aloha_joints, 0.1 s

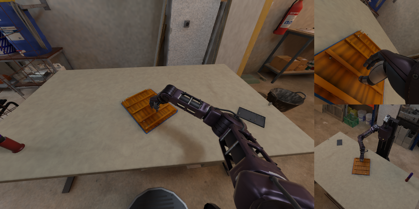R joints 61 29 -65 88 53 -63 20, 578 -34 56, 0 0 -100, 82 57 0, 27, tips 12 19 105, 18 59 106, 3 59 105, -10 60 102, -23 61 92. Torso joints 584. Base. Head -5 45. Camera 132 -9 547, 70 -6 -71, -9 -100 0
[1.069, 0.502, -1.138, 1.541, 0.917, -1.104, 0.341, 0.34, 0.012, 0.019, 0.105, 0.018, 0.059, 0.106, 0.003, 0.059, 0.105, -0.010, 0.060, 0.102, -0.023, 0.061, 0.092, 0.584, 0.000, 0.000, 0.000, -0.091, 0.794]

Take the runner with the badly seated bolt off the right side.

[1.064, 0.499, -1.141, 1.541, 0.910, -1.101, 0.345, 0.34, 0.012, 0.019, 0.105, 0.018, 0.059, 0.105, 0.003, 0.059, 0.105, -0.010, 0.060, 0.102, -0.023, 0.061, 0.092, 0.584, 0.000, 0.000, 0.000, -0.092, 0.794]
